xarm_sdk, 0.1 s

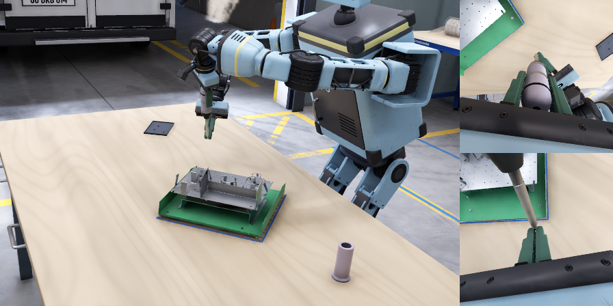R 493 -144 894, 36 52 -78, 82 -57 0, 2. L 536 -84 1045, -22 -30 -93, 1 -95 31, 36. Base. Camera 1226 1378 1546, -44 -81 -39, -89 45 6
right.set_servo_cartesian([493.3, -144.4, 894.0, 180.0, -39.0, 55.1])
right.set_gripper_position(13)
left.set_servo_cartesian([535.9, -83.6, 1045.4, 161.7, 12.3, -3.2])
left.set_gripper_position(277)
base.move(0.0, 0.0, 0.0)

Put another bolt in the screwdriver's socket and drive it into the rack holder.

right.set_servo_cartesian([493.3, -144.4, 894.7, 180.0, -39.0, 55.2])
right.set_gripper_position(0)
left.set_servo_cartesian([534.5, -83.9, 1043.4, 161.6, 12.3, -3.2])
left.set_gripper_position(0)
